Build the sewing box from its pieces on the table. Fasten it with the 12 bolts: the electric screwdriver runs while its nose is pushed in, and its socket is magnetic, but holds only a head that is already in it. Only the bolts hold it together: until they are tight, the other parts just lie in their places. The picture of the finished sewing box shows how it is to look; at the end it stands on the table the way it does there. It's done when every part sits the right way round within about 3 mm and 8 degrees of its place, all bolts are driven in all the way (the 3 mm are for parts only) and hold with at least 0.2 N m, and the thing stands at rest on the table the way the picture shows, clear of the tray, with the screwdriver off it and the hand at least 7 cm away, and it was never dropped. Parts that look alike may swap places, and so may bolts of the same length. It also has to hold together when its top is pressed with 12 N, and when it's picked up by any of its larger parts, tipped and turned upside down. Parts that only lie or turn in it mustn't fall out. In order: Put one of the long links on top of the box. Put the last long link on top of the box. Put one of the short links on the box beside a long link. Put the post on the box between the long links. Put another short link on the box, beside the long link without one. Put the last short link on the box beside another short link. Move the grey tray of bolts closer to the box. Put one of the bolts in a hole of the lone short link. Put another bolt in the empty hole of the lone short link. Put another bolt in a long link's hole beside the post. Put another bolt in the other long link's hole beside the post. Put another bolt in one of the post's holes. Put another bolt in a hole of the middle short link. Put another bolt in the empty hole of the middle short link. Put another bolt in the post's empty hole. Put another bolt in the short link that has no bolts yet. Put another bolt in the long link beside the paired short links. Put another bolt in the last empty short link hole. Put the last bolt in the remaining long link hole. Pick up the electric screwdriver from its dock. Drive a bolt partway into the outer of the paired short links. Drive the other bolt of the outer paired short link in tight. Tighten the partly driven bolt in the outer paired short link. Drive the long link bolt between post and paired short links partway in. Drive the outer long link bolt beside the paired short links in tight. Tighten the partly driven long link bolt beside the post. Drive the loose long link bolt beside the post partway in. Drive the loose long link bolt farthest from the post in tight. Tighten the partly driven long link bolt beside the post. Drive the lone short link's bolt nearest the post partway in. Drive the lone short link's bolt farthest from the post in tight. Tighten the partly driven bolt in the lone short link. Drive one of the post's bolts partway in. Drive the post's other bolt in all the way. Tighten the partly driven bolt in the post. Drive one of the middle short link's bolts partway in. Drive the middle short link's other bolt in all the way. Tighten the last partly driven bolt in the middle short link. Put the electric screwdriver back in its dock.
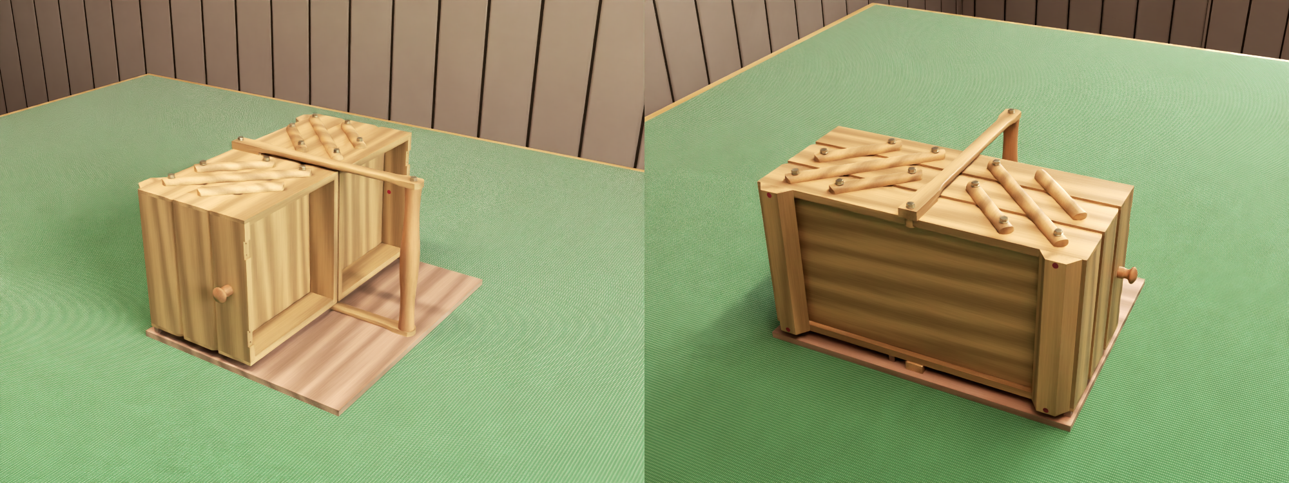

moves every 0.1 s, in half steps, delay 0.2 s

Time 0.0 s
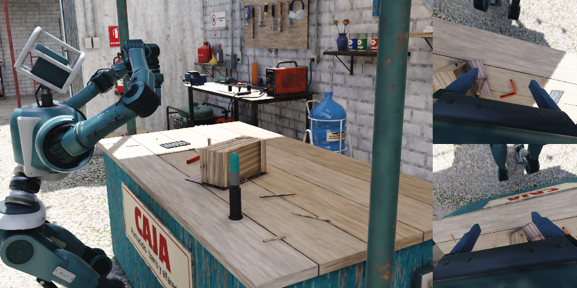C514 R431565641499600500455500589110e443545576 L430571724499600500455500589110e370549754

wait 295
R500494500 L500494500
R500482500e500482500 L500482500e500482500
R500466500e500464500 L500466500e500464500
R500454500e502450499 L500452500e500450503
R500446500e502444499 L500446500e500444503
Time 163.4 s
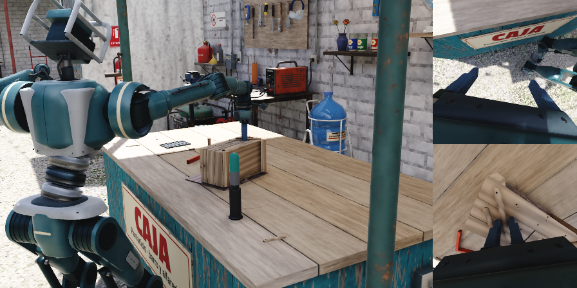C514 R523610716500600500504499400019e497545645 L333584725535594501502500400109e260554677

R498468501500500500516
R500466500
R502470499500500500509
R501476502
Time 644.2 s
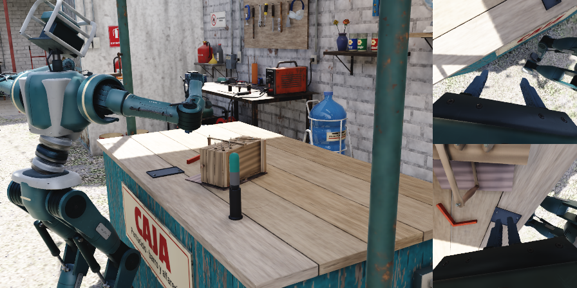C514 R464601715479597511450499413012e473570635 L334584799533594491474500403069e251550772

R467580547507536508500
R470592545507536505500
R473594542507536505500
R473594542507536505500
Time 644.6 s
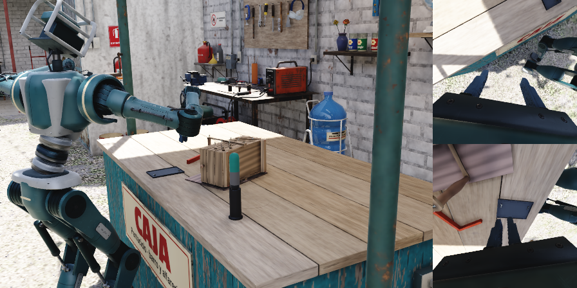C514 R457616725477595521429498429012e472578638 L334584798533594491474500403069e251550772

R473592542507536505500
R478586533505530503500
R487572522504520502500
R494556511503510500500
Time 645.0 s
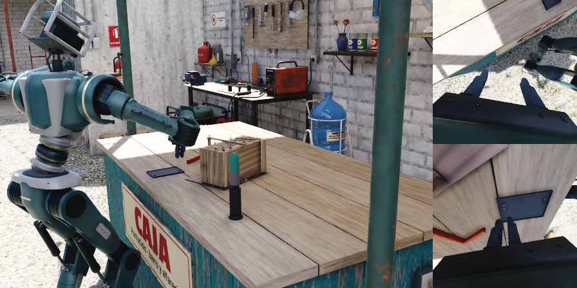C514 R453635733480593530414498449012e468587640 L334584799533594491474500403069e251550772

R498540504503504500500
R498526501
R502518499
R499512498
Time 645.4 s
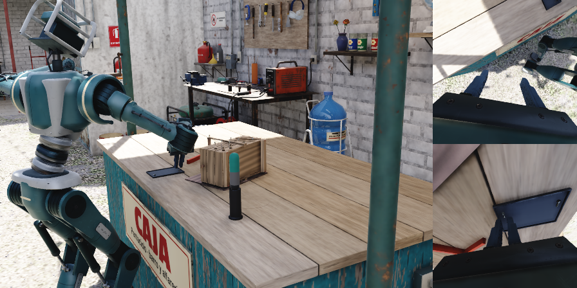C514 R452645735481593532412498453012e466591640 L334584798533594491474500403069e251550772

R495506497
R490502495
R490502495
R492500494
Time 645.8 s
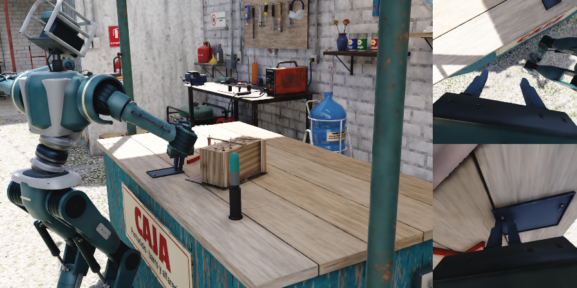C514 R451646734481593532412499453012e466591640 L334584799533594491474500403069e251550772

R492498494
R495492497500502500500
R498486501500506500500
R505482503500516500500
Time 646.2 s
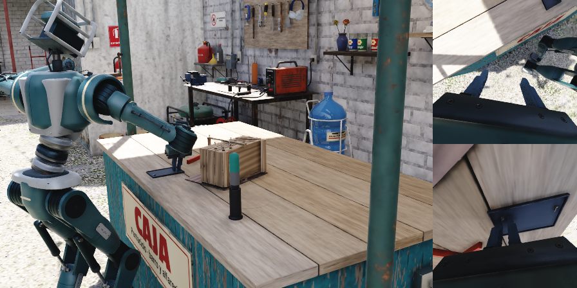C514 R449646733482593532412499453012e466591639 L334584798533594491474500403069e251550772

R507480502500526500500
R503484503500524500500e489516496
R503488503500520500500e476538497
R503496500500512500500e476538497
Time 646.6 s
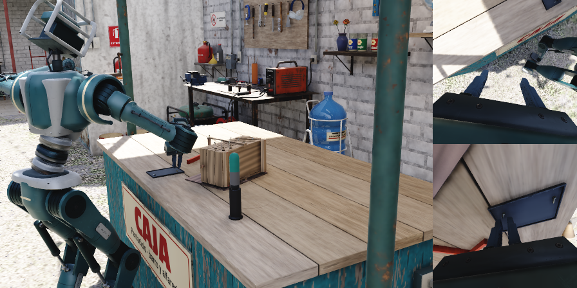C514 R450642734487593535406499467012e466592638 L334584799533594491474500403069e251550772

hold
R502500499
hold
hold
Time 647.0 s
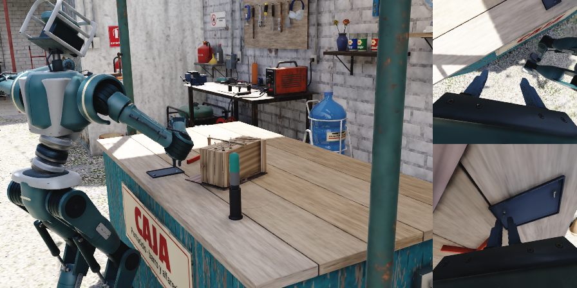C514 R451641734489593535404499472012e463596638 L334584799533594491474500403069e251550772

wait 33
R498500501501504502500e492510497
R498502501507508502500e482522489
R498504501514512504500e463544476
R498506501520518504500e442562463
R499508498525524505500e425568459
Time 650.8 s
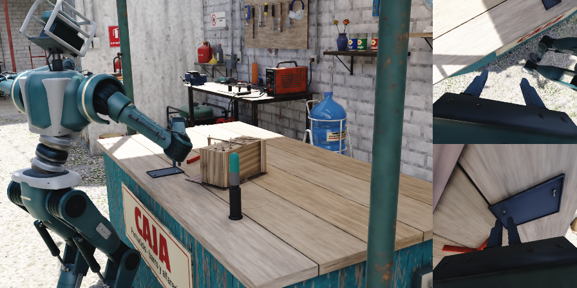C514 R451642734489592539403499475012e459601635 L334584799533594491474500403069e251550772

R500510497527528503500e417564456
R502510499528528502500e415556460
R500508500527526500500e414546466
R502508499521520500500e427536474
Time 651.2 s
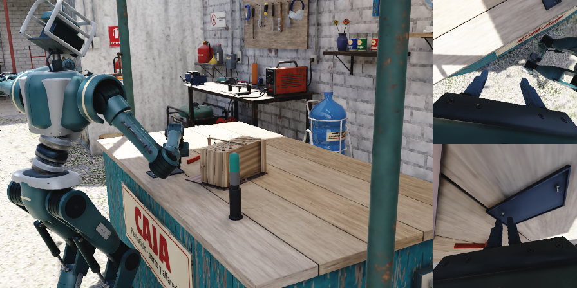C514 R451643733494583556400499492012e442614627 L334584798533594491474500403069e251550772

R502508499516514500500
R502512499510508499500e459518493
R500514500e466516503
R498510501500502500500
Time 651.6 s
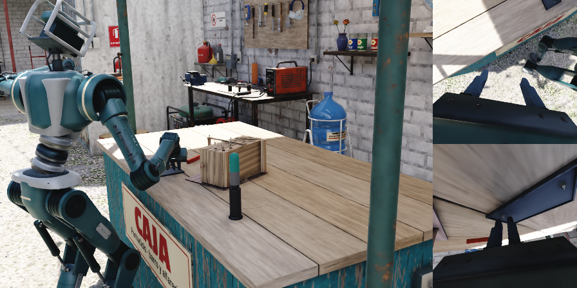C514 R451645733503574567400499505012e430620623 L334584799533594491474500403069e251550772

hold
hold
R500502500
R500502500500500500488
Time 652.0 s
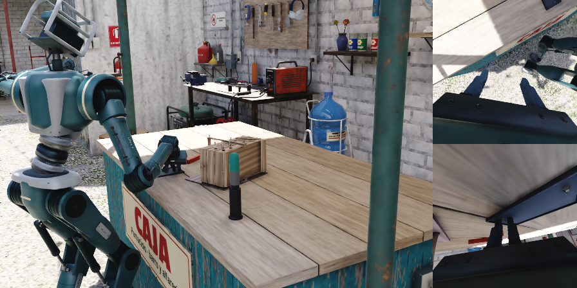C514 R451646733504573568400499507012e427621624 L334584798533594491474500403069e251550772

hold
hold
hold
hold
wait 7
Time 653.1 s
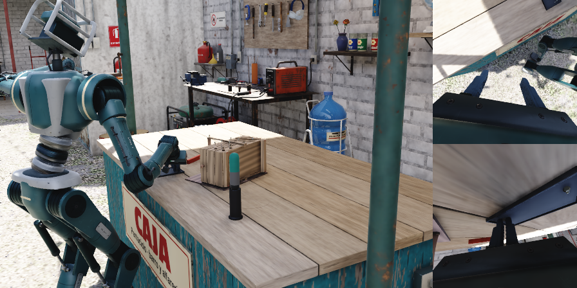C514 R451646733504573568400499507006e427621624 L334584798533594491474500403069e251550772

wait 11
R498502501498498501500
R498500504
R497498505497494500500
R495494510499490498500
R493490514499488498500
R492488515497486500500
